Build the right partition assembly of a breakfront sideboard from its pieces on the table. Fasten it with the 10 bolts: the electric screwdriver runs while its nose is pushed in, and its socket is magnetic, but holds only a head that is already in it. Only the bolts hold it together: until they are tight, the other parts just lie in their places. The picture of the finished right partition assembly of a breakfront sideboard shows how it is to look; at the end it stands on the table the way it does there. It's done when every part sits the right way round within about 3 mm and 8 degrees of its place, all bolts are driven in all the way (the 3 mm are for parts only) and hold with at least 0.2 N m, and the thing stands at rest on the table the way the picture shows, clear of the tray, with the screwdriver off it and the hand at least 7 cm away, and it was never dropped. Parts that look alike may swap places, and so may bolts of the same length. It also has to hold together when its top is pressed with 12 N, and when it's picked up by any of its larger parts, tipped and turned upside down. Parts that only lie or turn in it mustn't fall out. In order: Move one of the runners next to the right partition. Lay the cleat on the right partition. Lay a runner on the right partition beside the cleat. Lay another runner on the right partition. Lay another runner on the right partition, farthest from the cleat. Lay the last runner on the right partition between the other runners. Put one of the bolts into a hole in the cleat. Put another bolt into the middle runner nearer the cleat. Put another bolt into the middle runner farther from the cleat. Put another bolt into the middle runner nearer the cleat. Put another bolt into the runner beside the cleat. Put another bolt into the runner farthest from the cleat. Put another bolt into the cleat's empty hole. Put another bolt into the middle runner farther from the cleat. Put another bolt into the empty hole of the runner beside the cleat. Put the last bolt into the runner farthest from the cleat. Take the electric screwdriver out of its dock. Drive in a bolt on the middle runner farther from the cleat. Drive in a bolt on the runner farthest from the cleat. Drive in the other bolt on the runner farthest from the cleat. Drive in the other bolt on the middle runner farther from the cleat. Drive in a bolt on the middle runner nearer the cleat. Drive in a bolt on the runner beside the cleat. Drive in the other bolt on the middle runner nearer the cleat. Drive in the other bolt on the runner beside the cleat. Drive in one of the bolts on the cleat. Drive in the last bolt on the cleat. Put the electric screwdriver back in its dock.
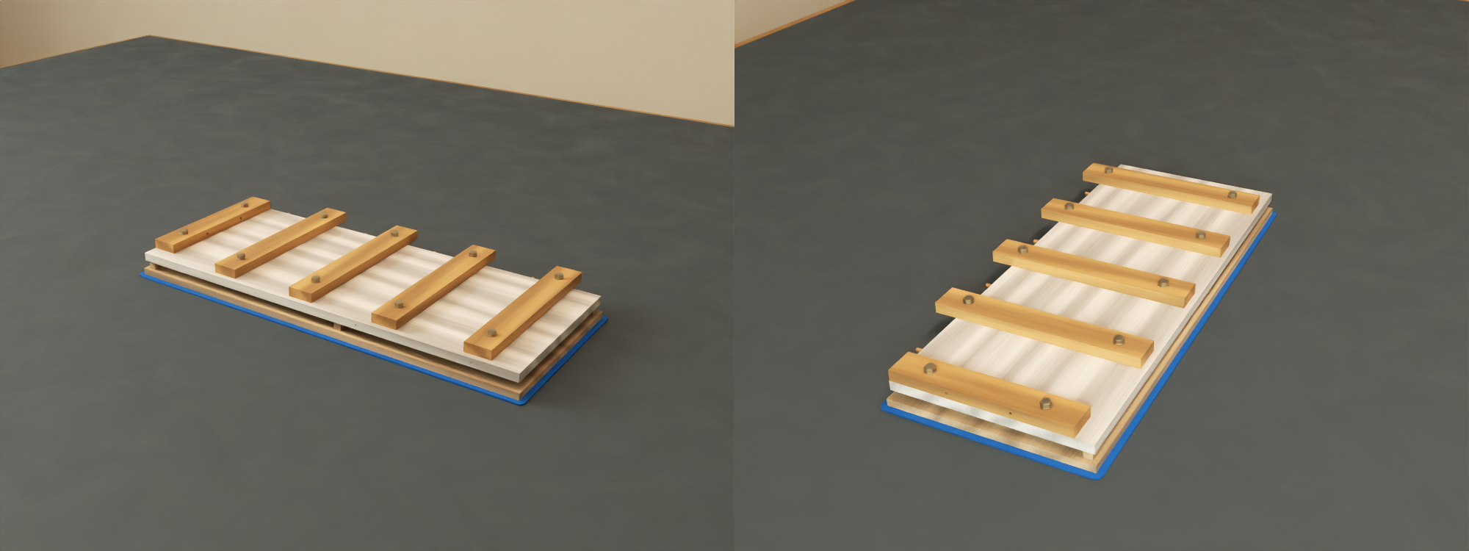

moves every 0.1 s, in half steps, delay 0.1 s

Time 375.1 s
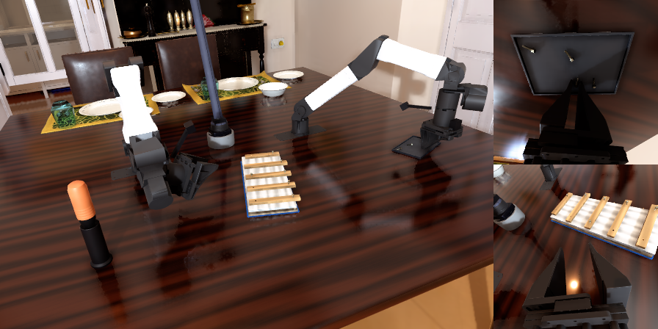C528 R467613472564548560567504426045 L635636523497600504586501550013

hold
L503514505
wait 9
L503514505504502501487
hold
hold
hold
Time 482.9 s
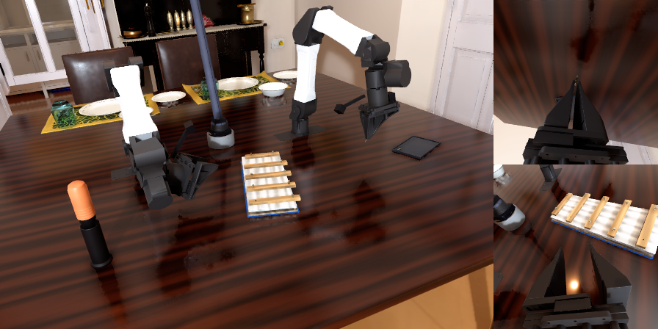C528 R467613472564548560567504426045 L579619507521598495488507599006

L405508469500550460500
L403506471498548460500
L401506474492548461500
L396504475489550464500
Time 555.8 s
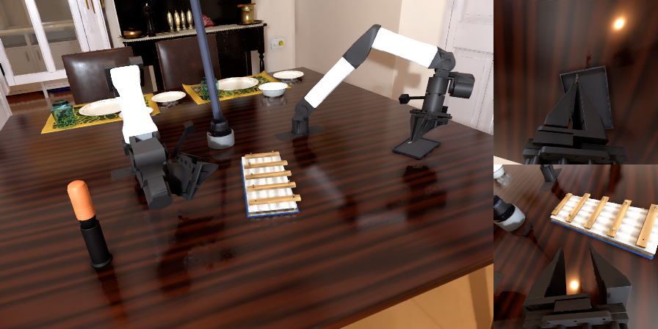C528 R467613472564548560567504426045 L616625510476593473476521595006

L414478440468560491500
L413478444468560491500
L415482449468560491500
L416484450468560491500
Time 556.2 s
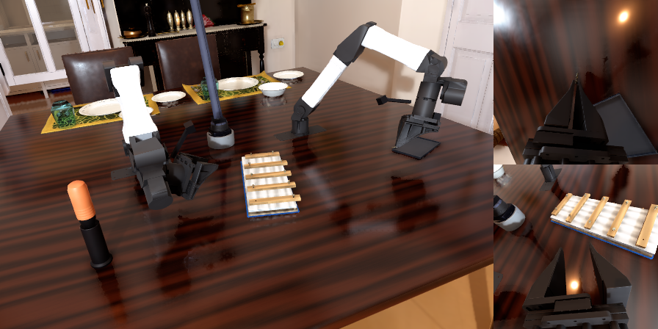C528 R467613472564548560567504426045 L600623499468589468516539591006

L416486453465560491500
L416486453465558491500
L418486454465558491500
L419486453464558492500
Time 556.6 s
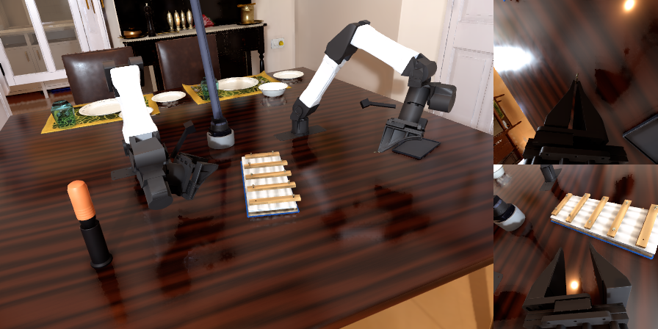C528 R467613472564548560567504426045 L584622491459584465550553568006

L419488455461558492500
L421490457463556494500
L421496457463556494500
L421502454463556494500
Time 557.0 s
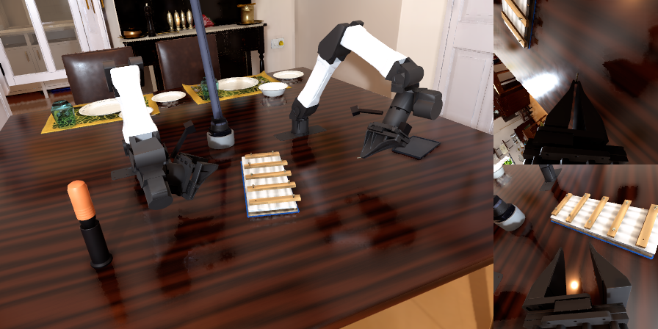C528 R467613472564548560567504426045 L569622482448578464572562531006

L421502454463556497500
L418500457462556498500
L416502453462554498500
L415504451460554500500
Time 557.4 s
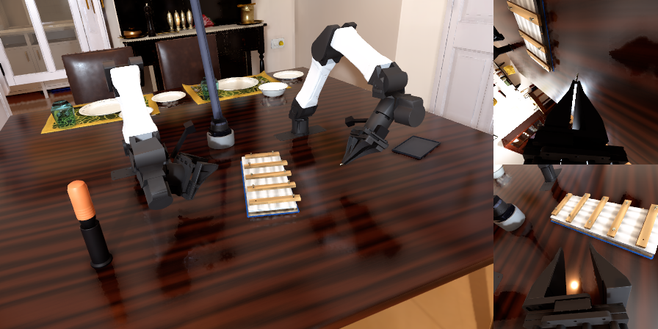C528 R467613472564548560567504426045 L554622475438571467577562486006

L413502447460554500500
L410502447457554500500
L407500448456552501500
L406500449456552504500
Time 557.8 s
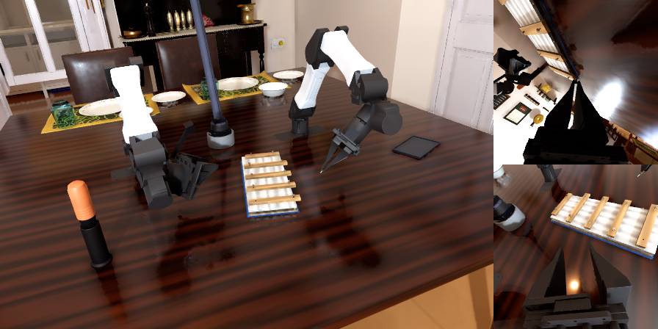C528 R467613472564548560567504426045 L537622466428564474566552445006

L402500445456552504500
L399502445456550504500
L395502450455548506500
L395502456457546507500
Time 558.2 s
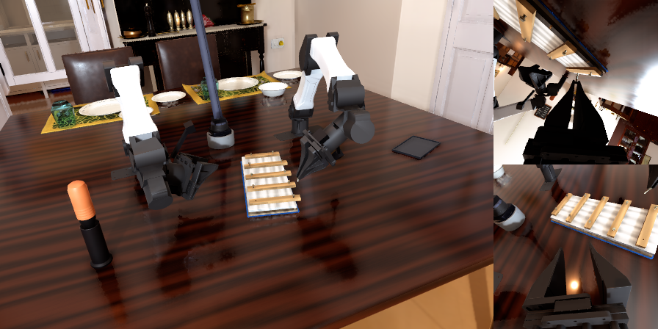C528 R467613472564548560567504426045 L519621456419556483541532415006

L400502462461542508500
L409504467466538508500
L423510475472532507500
L437518484478524507500
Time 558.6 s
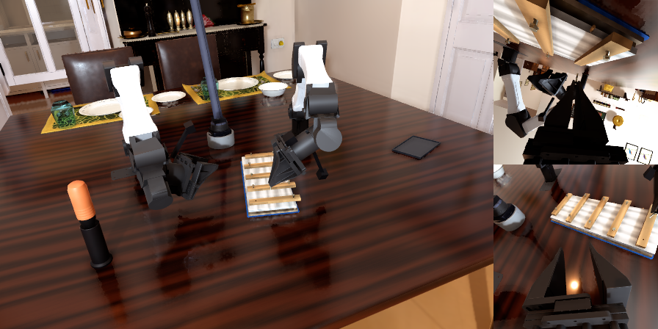C528 R467613472564548560567504426045 L501621450414550492515510402006

L456528496488516505500
L475538502
L488538508503504503500
hold
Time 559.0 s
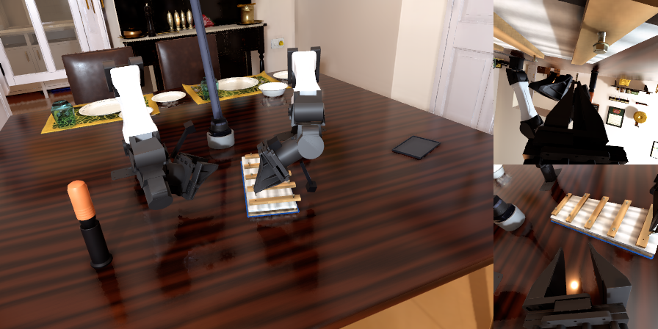C528 R467613472564548560567504426045 L495624448412548495507501400006

hold
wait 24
L495514503
L497516503501502501500
L499516501
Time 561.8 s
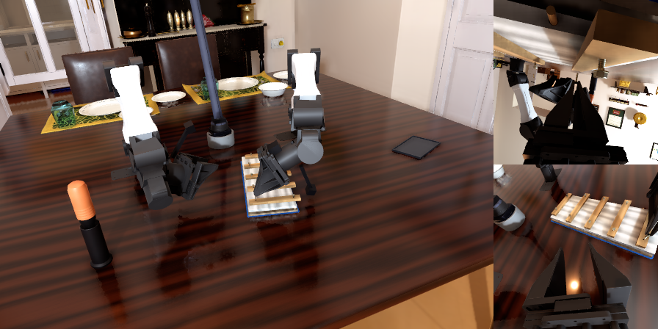C528 R467613472564548560567504426045 L495626449412548495507502400006

L496518502
L495518503503502500500
L499516501
L499518501
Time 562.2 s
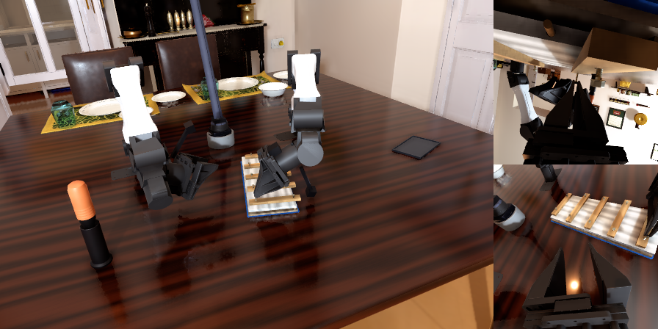C528 R467613472564548560567504426045 L495627449413548496506502400006

hold
L500518503
hold
hold
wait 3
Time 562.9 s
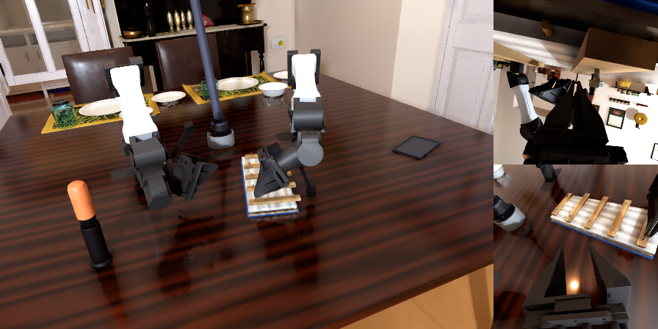C528 R467613472564548560567504426045 L495627449412548495506502400006

hold
hold
hold
hold
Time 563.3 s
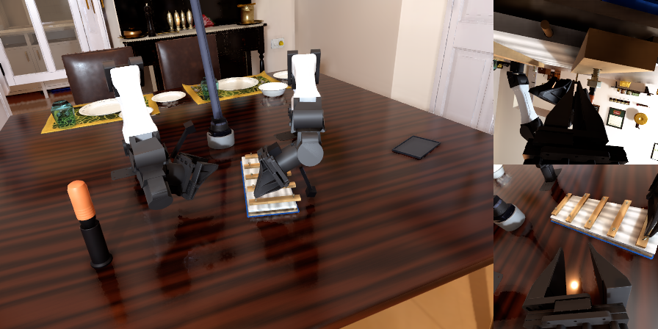C528 R467613472564548560567504426045 L495627449412548495506502400006

hold
hold
hold
hold
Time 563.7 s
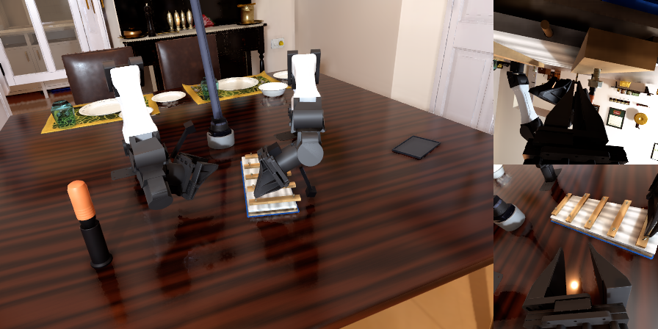C528 R467613472564548560567504426045 L495627449412548495506502400006

hold
hold
hold
hold
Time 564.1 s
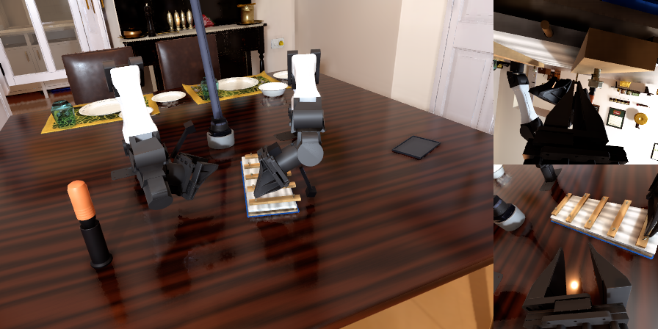C528 R467613472564548560567504426045 L495627449412548495506502400006

hold
hold
hold
hold
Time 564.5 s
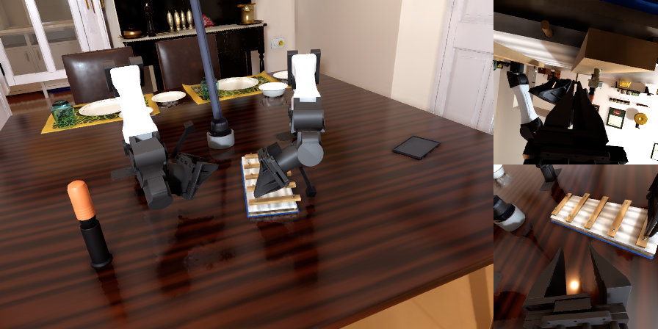C528 R467613472564548560567504426045 L495627449412548495506502400006

L497516503
L497508503504500498500
L499502501505498497500
L499502501505496497500
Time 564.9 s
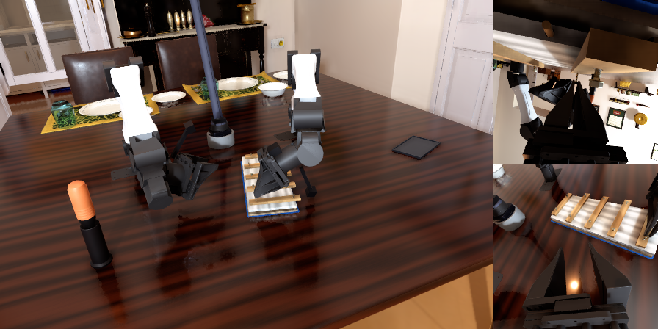C528 R467613472564548560567504426045 L495627449413549496507504400006

L499504501505496497500
L497512503505498497500
L496520504505500497500
L497522503
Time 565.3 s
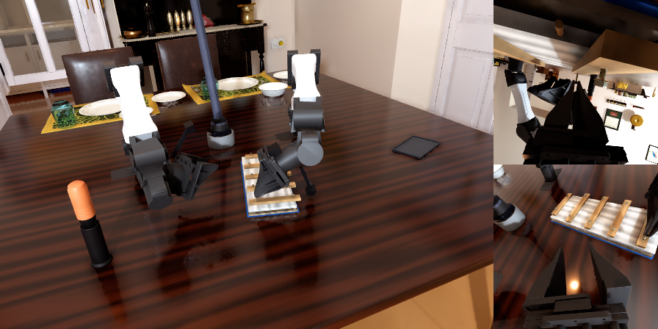C528 R467613472564548560567504426045 L495627449413549495508506401006

hold
hold
hold
hold
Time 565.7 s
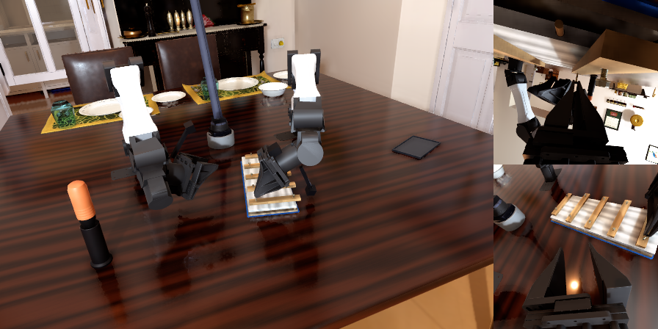C528 R467613472564548560567504426045 L495627449413549495508506401006

hold
hold
hold
hold
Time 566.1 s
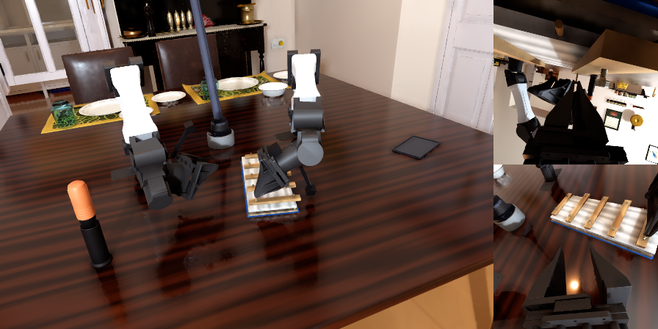C528 R467613472564548560567504426045 L495627449413549495508506401006

hold
hold
hold
hold
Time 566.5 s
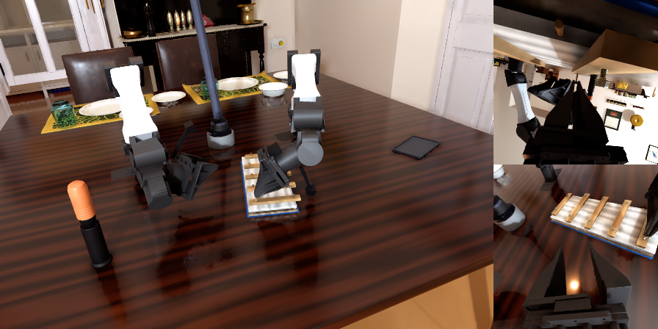C528 R467613472564548560567504426045 L495627449413549495508506401006

hold
hold
hold
hold
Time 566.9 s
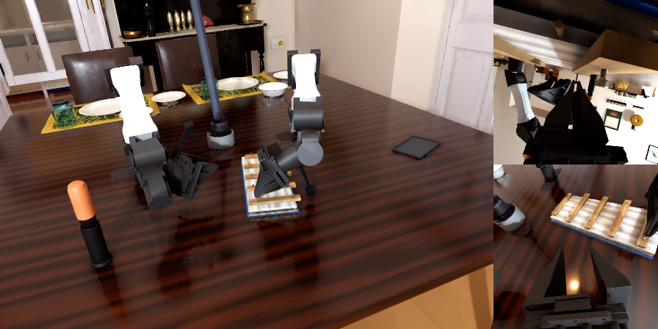C528 R467613472564548560567504426045 L495627449413549495508506401006

hold
hold
hold
hold
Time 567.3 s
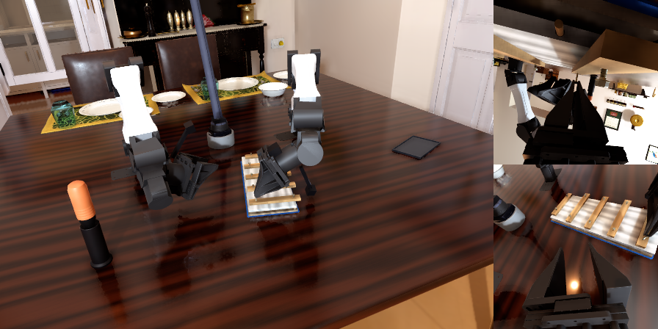C528 R467613472564548560567504426045 L495627449413549495508506401006

hold
hold
hold
hold
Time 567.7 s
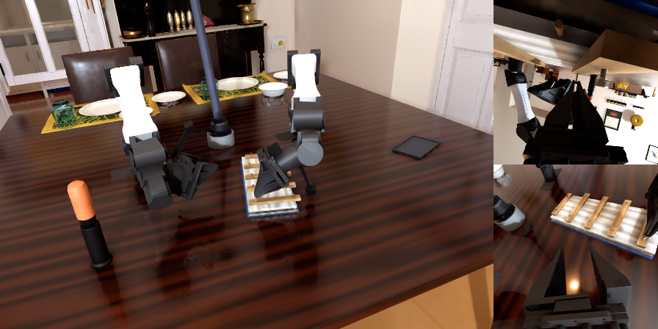C528 R467613472564548560567504426045 L495627449413549495508506401006

hold
L496512502500502497500
L494502500497504497500
L494500500496504496500
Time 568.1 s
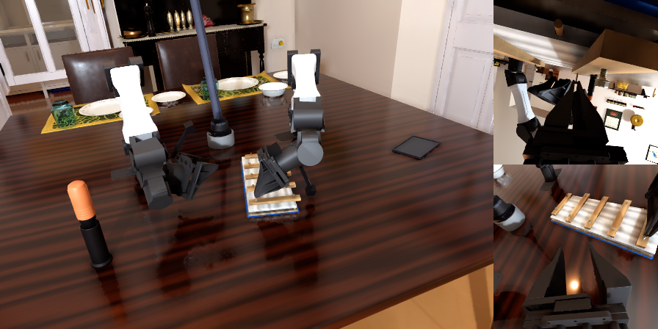C528 R467613472564548560567504426045 L495627449413549496508505400006

L494502498496504496500
L496510499
L497518500500502497500
L496522502
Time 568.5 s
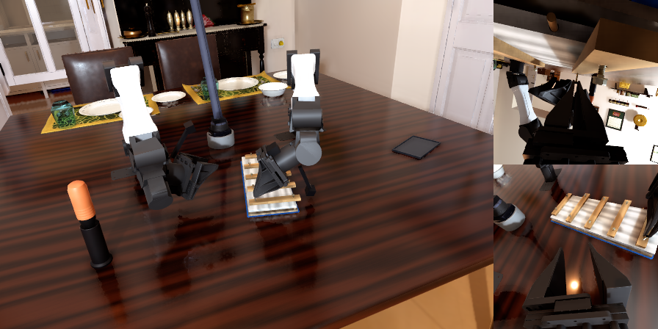C528 R467613472564548560567504426045 L495627449413549496507503400006

L497522503503502497500
hold
hold
hold
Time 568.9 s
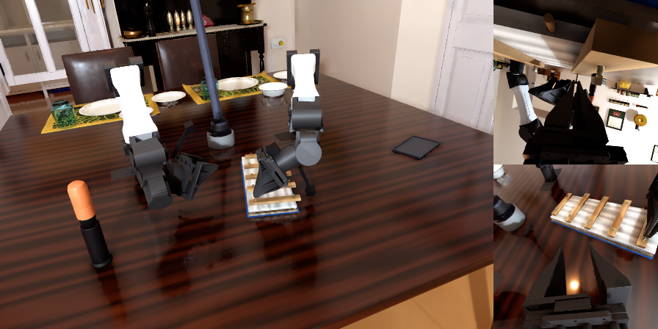C528 R467613472564548560567504426045 L495627449413549496506503400006

hold
hold
hold
hold
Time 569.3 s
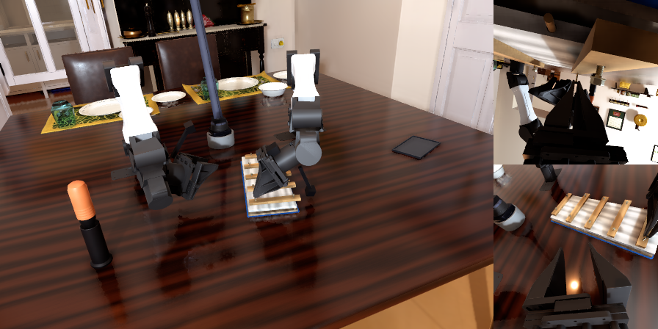C528 R467613472564548560567504426045 L495627449413549496506503400006

hold
hold
hold
hold
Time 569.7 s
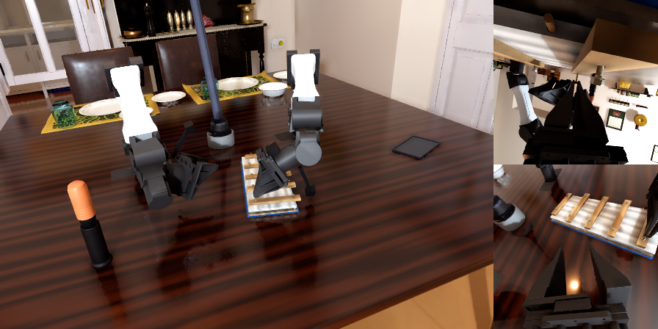C528 R467613472564548560567504426045 L495627449413549496506503400006

hold
hold
hold
hold
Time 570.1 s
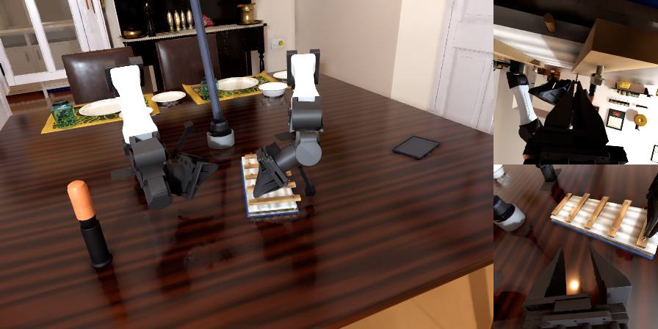C528 R467613472564548560567504426045 L495627449413549496506503400006

hold
hold
hold
hold
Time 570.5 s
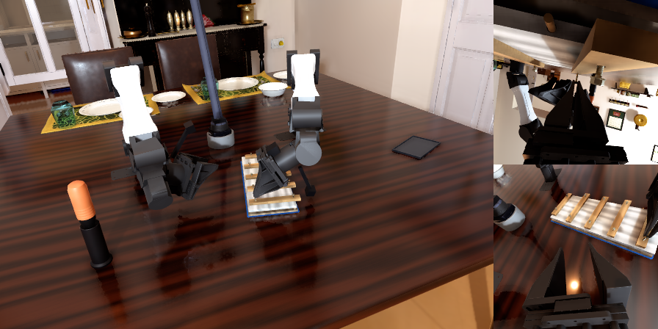C528 R467613472564548560567504426045 L495627449413549496506503400006

hold
hold
hold
hold
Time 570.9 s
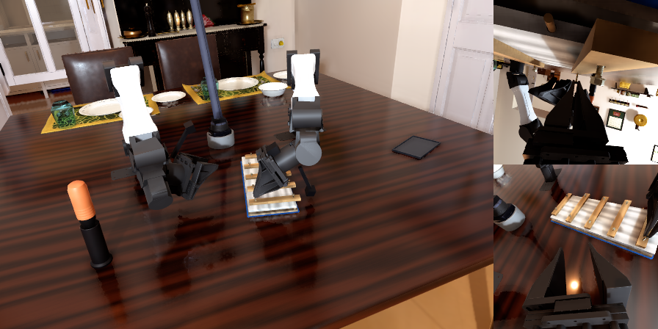C528 R467613472564548560567504426045 L495627449413549496506503400006

hold
hold
hold
hold
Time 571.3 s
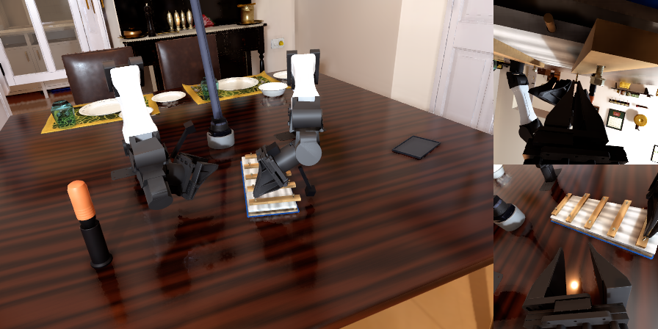C528 R467613472564548560567504426045 L495627449413549496506503400006

hold
L497520503
L503512500503498497500
L511502496504496498500
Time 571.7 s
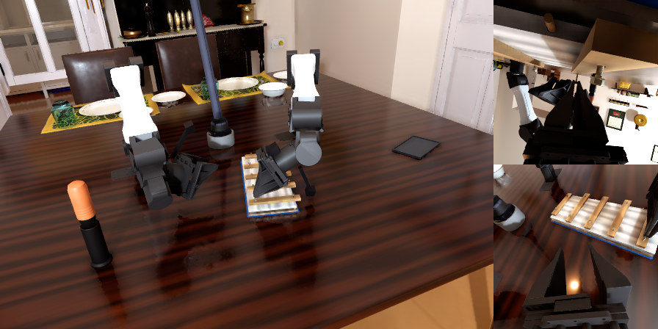C528 R467613472564548560567504426045 L495627449413549495507503400006

L510500498505494497500
L510502498
L510512498505496497500
L508520499
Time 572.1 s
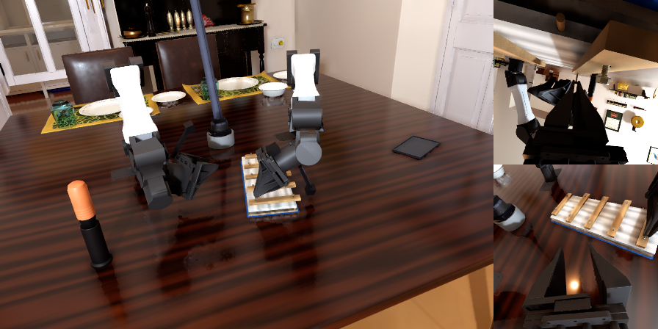C528 R467613472564548560567504426045 L496627449414550495509506401006

L507520498505498497500
hold
L508520499
hold
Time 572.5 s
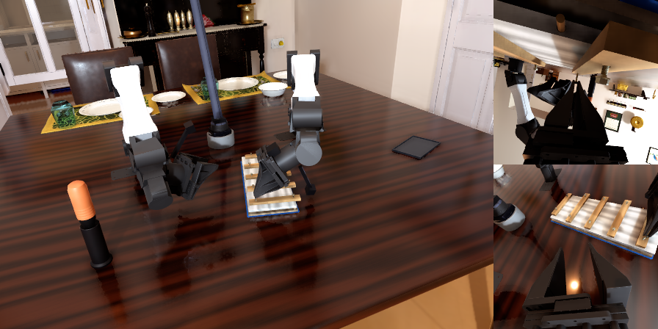C528 R467613472564548560567504426045 L496627449414550495509506401006

hold
hold
hold
hold
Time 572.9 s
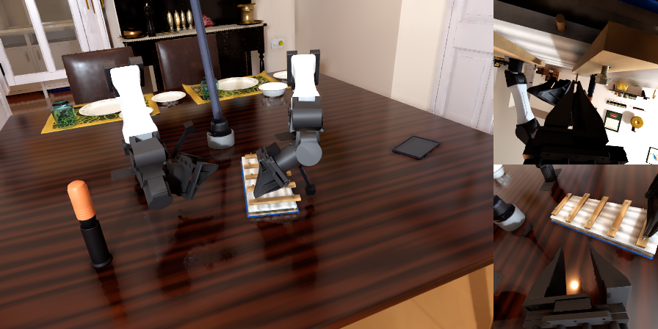C528 R467613472564548560567504426045 L496627449414550495509506401006

hold
hold
hold
hold
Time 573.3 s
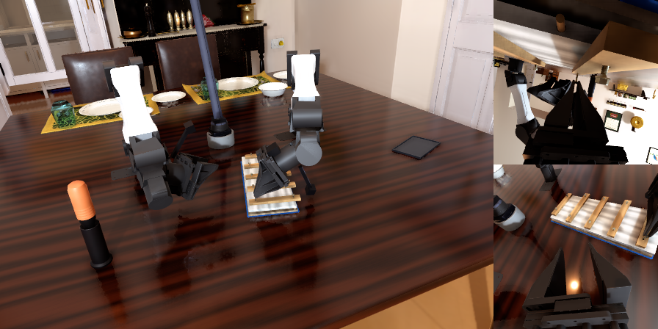C528 R467613472564548560567504426045 L496627449414550495509506401006

hold
hold
hold
hold
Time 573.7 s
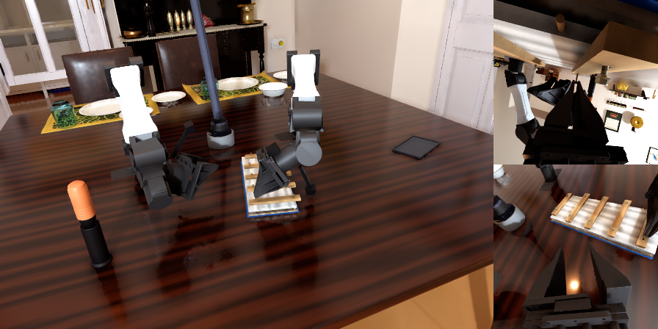C528 R467613472564548560567504426045 L496627449414550495509506401006

hold
hold
hold
hold
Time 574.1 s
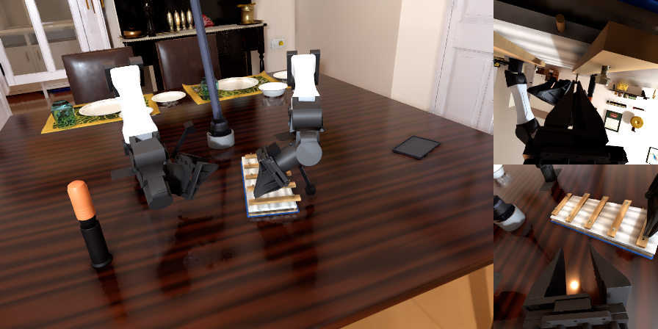C528 R467613472564548560567504426045 L496627449414550495509506401006

hold
hold
hold
hold
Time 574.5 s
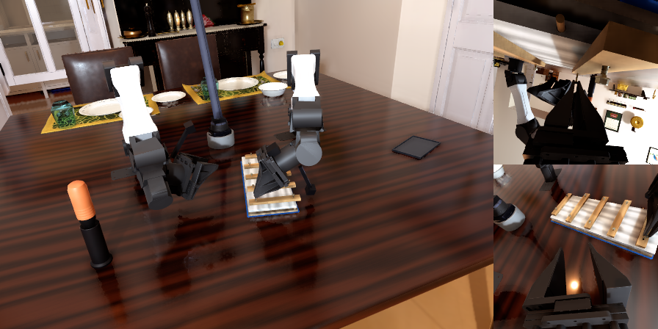C528 R467613472564548560567504426045 L496627449414550495509506401006

hold
hold
hold
hold
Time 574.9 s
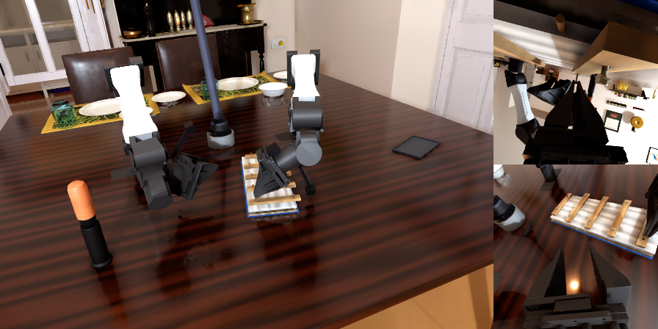C528 R467613472564548560567504426045 L496627449414550495509506401006

hold
hold
hold
L506504500500498500500
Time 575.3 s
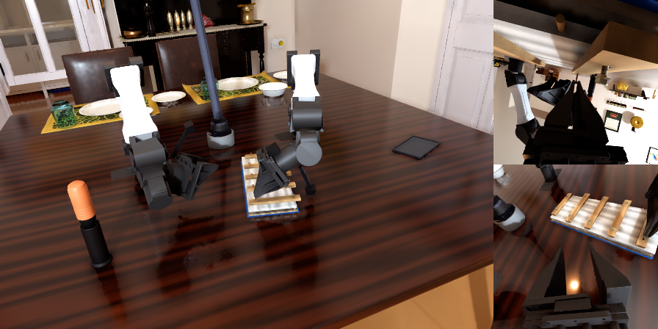C528 R467613472564548560567504426045 L496627449414550495509506401006

L503472497493500502500
L503454497490502505500
L503446497489502506500
L500450494489502504500
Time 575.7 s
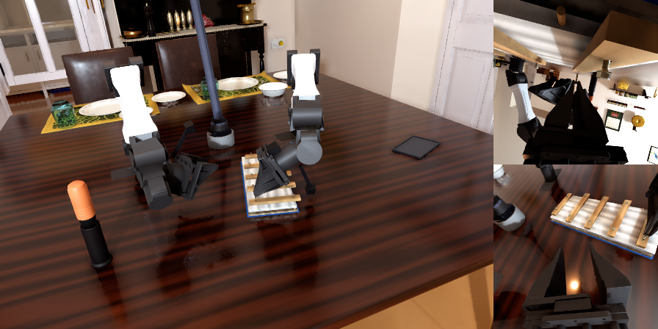C528 R467613472564548560567504426045 L496625449413549495508505400006

hold
L502474494493500502500
L501502499497500503500
L500516500499502501500
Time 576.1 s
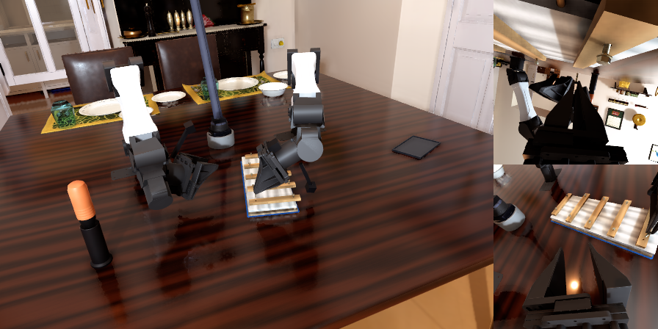C528 R467613472564548560567504426045 L496624449413548495508504400006

L500518500
hold
L503516500
hold
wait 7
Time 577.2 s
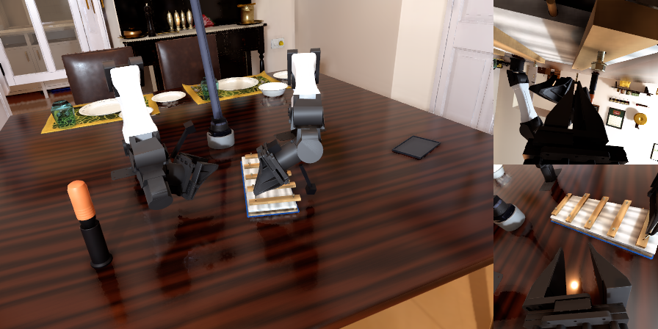C528 R467613472564548560567504426045 L496625449413548495507503400006

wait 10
L500516503
L497516503501502501500
L497516500
L500518500500502503500
L500520500
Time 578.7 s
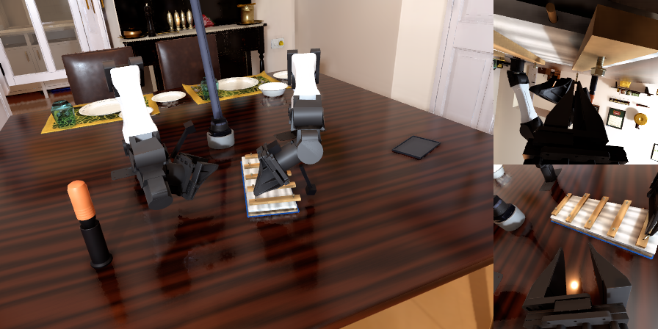C528 R467613472564548560567504426045 L495626449413548496507503400006

L495520503503502503500
L497520503
hold
hold
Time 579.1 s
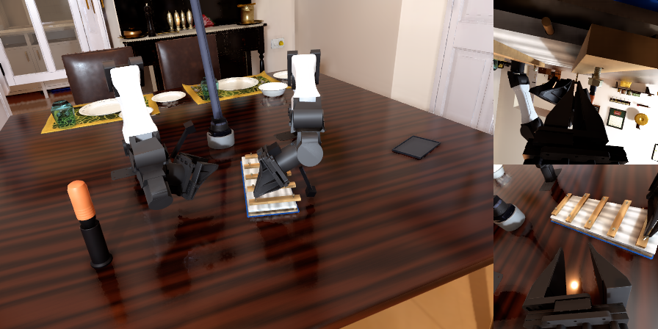C528 R467613472564548560567504426045 L495627449412548496506503400006

hold
hold
hold
hold
